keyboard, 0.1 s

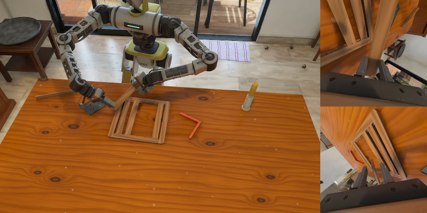R -266 1048 888, 74 67 -9, -59 71 39, 36. L -141 1056 1038, -59 71 38, -59 -70 40, 31. Base. Camera 1171, 0 77 64, 100 0 0

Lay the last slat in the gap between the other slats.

R> a12 r6 w4 i1 j1 L> d5 f3 s6 k1 q1 l2 x10
